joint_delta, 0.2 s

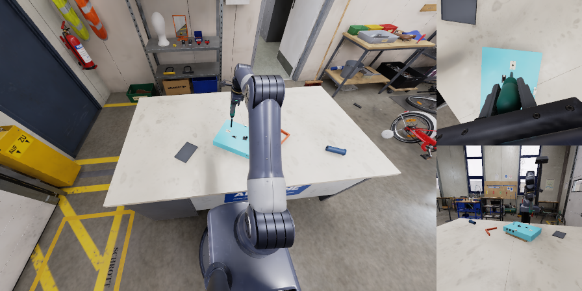R joints 4 59 44 9 76 94, 684 -5 270, 2 15 -99, 99 -17 0, 31. Torso joints 586. Base. Head -6 54. Camera 15 146 843, 58 -6 -81, -10 -99 0

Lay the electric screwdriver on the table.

R500500499500501500469 B500500500
